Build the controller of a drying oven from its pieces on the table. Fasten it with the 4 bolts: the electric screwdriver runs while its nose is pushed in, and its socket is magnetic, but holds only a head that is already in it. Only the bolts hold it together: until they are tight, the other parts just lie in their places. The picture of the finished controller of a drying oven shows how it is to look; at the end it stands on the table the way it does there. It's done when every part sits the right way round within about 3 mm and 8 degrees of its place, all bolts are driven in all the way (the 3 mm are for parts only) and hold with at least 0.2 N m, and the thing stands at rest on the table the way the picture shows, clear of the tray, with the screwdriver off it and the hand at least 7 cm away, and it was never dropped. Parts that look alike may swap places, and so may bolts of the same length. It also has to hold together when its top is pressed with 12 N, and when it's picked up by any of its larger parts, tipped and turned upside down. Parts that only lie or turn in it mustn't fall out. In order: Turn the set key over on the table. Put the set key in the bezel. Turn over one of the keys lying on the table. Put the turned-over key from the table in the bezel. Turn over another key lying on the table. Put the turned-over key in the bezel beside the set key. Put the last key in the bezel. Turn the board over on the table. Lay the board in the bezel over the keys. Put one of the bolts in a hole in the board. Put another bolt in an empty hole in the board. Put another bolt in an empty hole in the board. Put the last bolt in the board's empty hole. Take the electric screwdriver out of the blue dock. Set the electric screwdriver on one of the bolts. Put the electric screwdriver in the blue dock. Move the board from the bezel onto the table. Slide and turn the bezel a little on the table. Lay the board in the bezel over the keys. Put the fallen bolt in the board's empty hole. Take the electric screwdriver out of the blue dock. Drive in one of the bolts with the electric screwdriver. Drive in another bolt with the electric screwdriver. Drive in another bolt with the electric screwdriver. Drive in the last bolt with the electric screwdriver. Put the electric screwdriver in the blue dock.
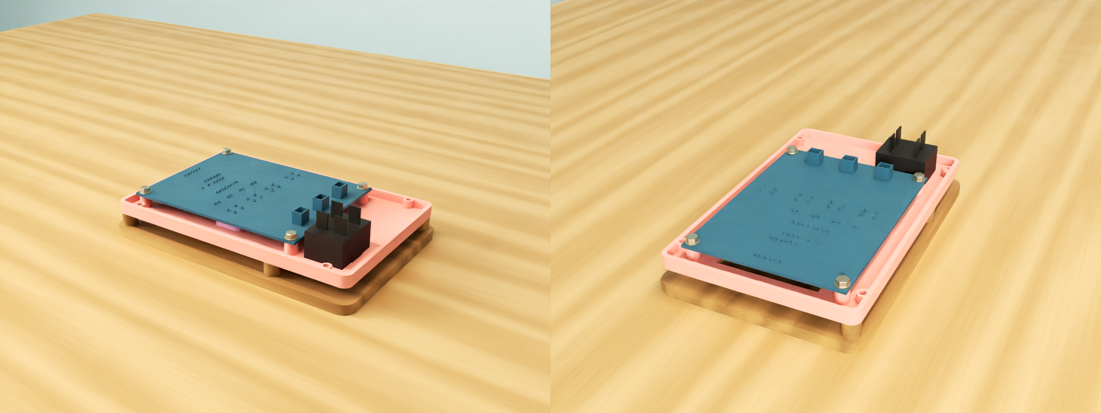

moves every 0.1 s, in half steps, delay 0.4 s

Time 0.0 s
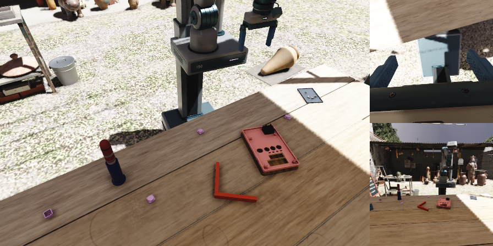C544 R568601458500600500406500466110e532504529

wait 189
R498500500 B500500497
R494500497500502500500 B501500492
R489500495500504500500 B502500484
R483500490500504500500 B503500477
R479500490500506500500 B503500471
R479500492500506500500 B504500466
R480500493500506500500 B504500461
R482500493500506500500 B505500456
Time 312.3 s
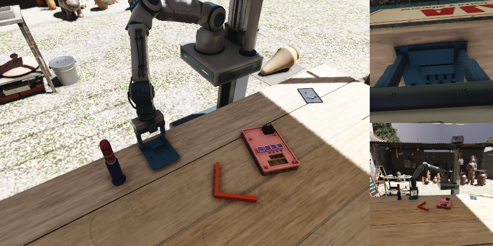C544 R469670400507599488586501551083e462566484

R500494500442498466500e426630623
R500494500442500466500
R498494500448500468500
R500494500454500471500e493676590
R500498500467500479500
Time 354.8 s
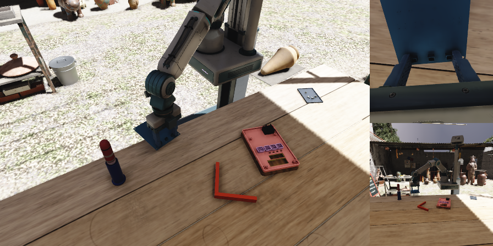C544 R488649388500600499566501575064e529550457

R603500515500418500500
R605502515500416500500
R605502515500416500500
R605500515500418500500
R605500515500418500500
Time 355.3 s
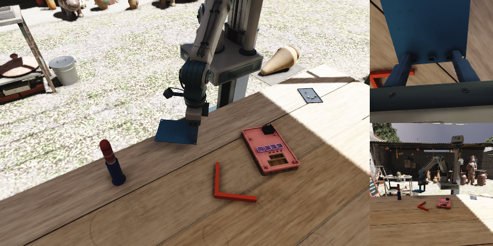C544 R514645392500600500499500600064e539540464

R603500517500418500500
R603498517500418500500
R601500514500418500500
R601506514500418500500
R593514513500422500500
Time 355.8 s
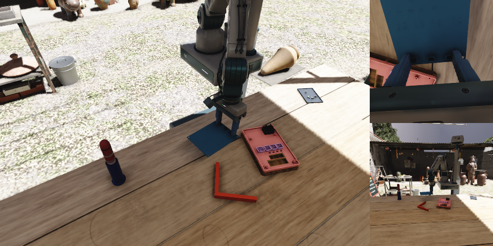C544 R542646396500600500429500570064e546536468

R579520513500434500500e527514498
R561528511500450500500
R540536506498468500500
R522542501498482498500
R508538499
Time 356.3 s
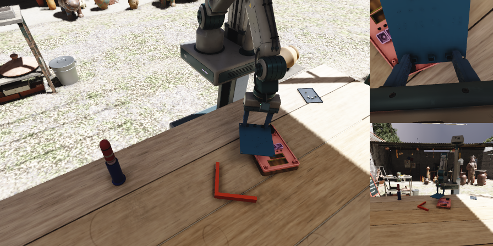C544 R568648399500600500400500503064e552537468

R502530498
R500520500500500500500
R500512500
R500506500
hold
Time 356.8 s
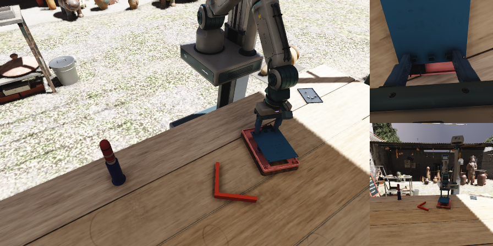C544 R576658400500600500402500481064e555543465

hold
hold
hold
hold
hold
hold
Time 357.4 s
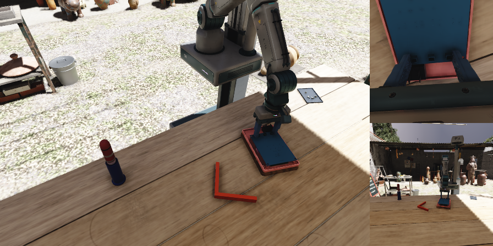C544 R576660400500600500402500481064e555544464

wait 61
R500500502
R502502502
R502504502
R502506502
R500508502
R500506502
R500504502
R500502502
hold
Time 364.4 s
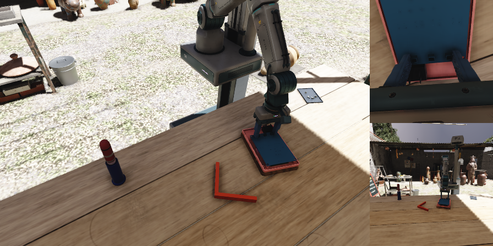C544 R576662400500600500402500481064e555545464

R500500500
hold
hold
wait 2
R500500500500500500507
hold
